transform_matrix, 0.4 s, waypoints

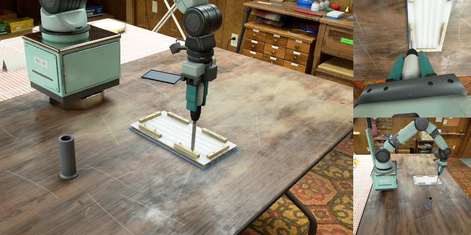R 546 -12 178, 0 -1 -100, -12 99 -1, 35. Camera 1155 -823 655, -57 68 -46, 75 66 5
matrix: -0.993 -0.120 0.001 0.546 -0.120 0.993 -0.006 -0.012 -0.001 -0.006 -1.000 0.178; gripper: 0.035

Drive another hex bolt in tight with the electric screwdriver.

matrix: -0.993 -0.120 -0.001 0.545 -0.120 0.993 -0.007 -0.012 0.002 -0.006 -1.000 0.171; gripper: 0.025
